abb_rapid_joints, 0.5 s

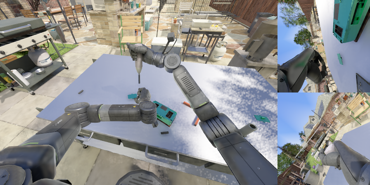R joints 66 0 -43 71 98 -37 44, 551 196 397, -38 92 6, 92 38 3, 0, tips 37 64 103, 19 35 72, 5 33 72, -9 28 69, -21 27 68. L joints 59 24 -78 111 -9 -105 20, 514 137 129, 40 76 -52, -89 45 -4, 0, tips 17 -39 107, 19 -52 108, 7 -43 72, -10 -40 64, -21 -40 58. Torso joints 266. Base. Head 14 42. Camera 107 21 597, 68 17 -71, 23 -97 -1
T_ROB_R: MoveAbsJ [65.5,0.4,-42.6,71.1,97.5,-36.6,43.9], vmax, fine, tool0;
T_ROB_R: g_MoveTo 0.0;
T_ROB_R: Set_thumb [36.8,64.1,102.8];
T_ROB_R: Set_index [19.4,34.7,72.3];
T_ROB_R: Set_middle [5.2,33.0,72.3];
T_ROB_R: Set_ring [-8.6,28.2,69.1];
T_ROB_R: Set_little [-21.1,27.3,68.4];
T_ROB_L: MoveAbsJ [58.7,24.0,-78.4,111.0,-9.2,-104.6,20.2], vmax, fine, tool0;
T_ROB_L: g_MoveTo 0.0;
T_ROB_L: Set_thumb [17.4,-39.3,106.7];
T_ROB_L: Set_index [19.0,-52.0,108.3];
T_ROB_L: Set_middle [6.8,-43.2,71.7];
T_ROB_L: Set_ring [-9.7,-40.1,64.0];
T_ROB_L: Set_little [-21.3,-39.6,57.8];
Set_torso [265.6];
Set_base [0.0,0.0,0.0];
Set_head [13.5,41.7];

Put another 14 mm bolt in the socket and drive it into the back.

T_ROB_R: MoveAbsJ [59.2,3.4,-42.8,76.6,97.1,-36.1,41.6], vmax, fine, tool0;
T_ROB_R: Set_thumb [34.2,74.1,96.6];
T_ROB_R: Set_index [20.8,43.9,51.0];
T_ROB_R: Set_middle [4.6,43.0,56.3];
T_ROB_R: Set_ring [-10.5,40.2,51.4];
T_ROB_R: Set_little [-22.9,40.5,45.5];
T_ROB_L: MoveAbsJ [64.6,22.5,-86.7,108.4,-11.2,-100.3,9.7], vmax, fine, tool0;
T_ROB_L: g_MoveTo 0.1;
T_ROB_L: Set_thumb [17.4,-40.2,106.3];
T_ROB_L: Set_index [19.1,-49.8,107.0];
T_ROB_L: Set_middle [6.7,-43.5,71.3];
T_ROB_L: Set_ring [-9.7,-40.0,64.1];
T_ROB_L: Set_little [-21.1,-39.7,57.9];
Set_base [0.1,-0.1,0.0];
